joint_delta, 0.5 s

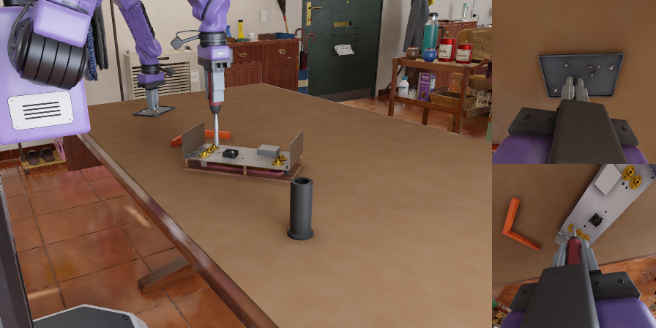R joints 158 -8 24 106 13 -60 45, 449 -73 930, 0 0 -100, -4 -100 0, 28. L joints 126 12 -36 89 43 -50 77, 465 523 788, -1 2 -100, 89 46 0, 7. Torso joints 657. Base. Camera -7 -1072 1155, 45 82 -35, 88 -48 -2

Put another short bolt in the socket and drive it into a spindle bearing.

R495503496497499501496472 L500500500500500500500502 B500500500
